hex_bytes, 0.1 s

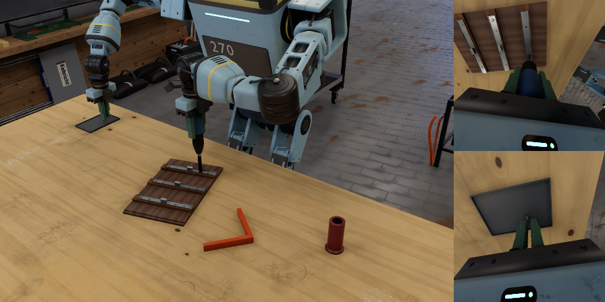R -501 804 1710, 0 100 0, 59 0 80, 8. L -112 673 1296, 1 100 0, 63 -1 77, 35. Base. Camera 836, -2 50 87, 100 3 0

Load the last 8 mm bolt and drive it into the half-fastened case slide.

800800800800800800EB0800800800800800800FF1800800800
